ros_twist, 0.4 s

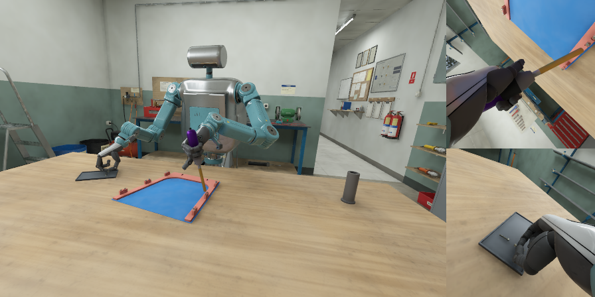R 609 -229 5, 20 22 -96, 78 -63 2, 0, tips 18 40 106, 19 53 108, 7 44 67. L 664 281 173, 70 67 -23, -63 74 23, 0, tips 65 -96 79, 21 -30 76, 5 -27 63. Base. Camera 1187 598 353, -89 -40 -24, -42 91 4

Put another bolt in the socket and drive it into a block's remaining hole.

right_twist: {linear: {x: 0.000, y: 0.001, z: 0.013}, angular: {x: 0.00, y: 0.00, z: 0.00}}
right_gripper: {position: 0.000}
right_thumb: {thumb_x: 0.001, thumb_y: 0.003, thumb_z: -0.002}
right_index: {index_x: 0.002, index_y: -0.004, index_z: -0.003}
right_middle: {middle_x: 0.000, middle_y: 0.003, middle_z: -0.008}
left_twist: {linear: {x: 0.000, y: 0.000, z: 0.000}, angular: {x: 0.00, y: 0.00, z: 0.00}}
left_gripper: {position: 0.000}
left_thumb: {thumb_x: 0.000, thumb_y: 0.000, thumb_z: 0.000}
left_index: {index_x: 0.000, index_y: 0.000, index_z: 0.000}
left_middle: {middle_x: 0.000, middle_y: 0.000, middle_z: 0.000}
cmd_vel: {linear: {x: 0.000, y: 0.000}, angular: {z: 0.000}}
